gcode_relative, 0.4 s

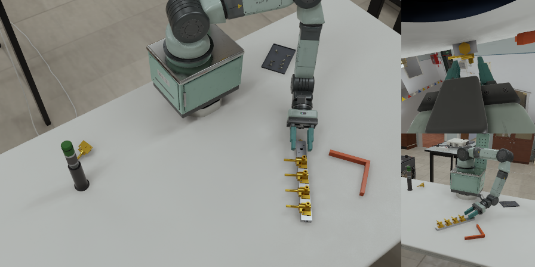R 411 134 48, 73 -60 -33, 64 77 0, 44. Camera 962 -648 1276, -50 35 -79, 57 82 0

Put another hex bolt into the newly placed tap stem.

G91 G1 X-26.7 Y16.5 Z24.9 A-0.4 B-0.5 C1.4 S37.6
